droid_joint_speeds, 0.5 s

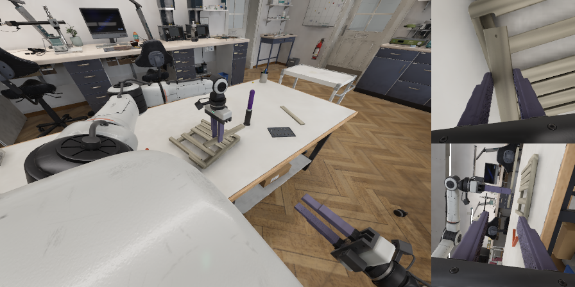R joints 53 32 -86 81 -6 41 -31, 450 81 900, 0 100 0, 0 0 -100, 46. L joints 63 76 -65 86 84 -89 13, 437 512 873, 0 0 -100, -7 100 0, 33. Torso joints 349. Base. Head 55 42. Camera 118 69 1325, 43 61 -67, 82 -57 0

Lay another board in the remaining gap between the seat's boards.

[0.00, 0.00, 0.00, 0.00, 0.00, 0.00, 0.00, 0.64, -0.09, 0.02, 0.03, -0.11, -0.01, 0.07, 1.06, 0.79, -0.001, 0.000, 0.000, 0.000, 0.00, 0.00]
